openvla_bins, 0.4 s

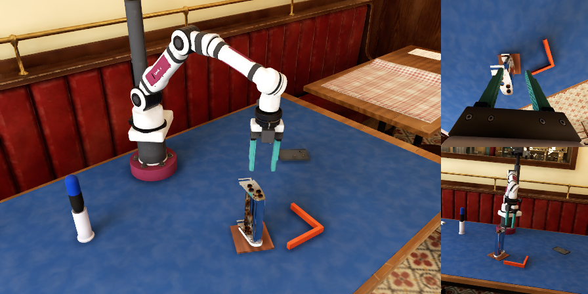R 115 52 1038, -3 85 53, 100 2 3, 48. Camera 804, 0 -85 -52

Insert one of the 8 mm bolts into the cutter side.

160 118 193 128 172 161 46
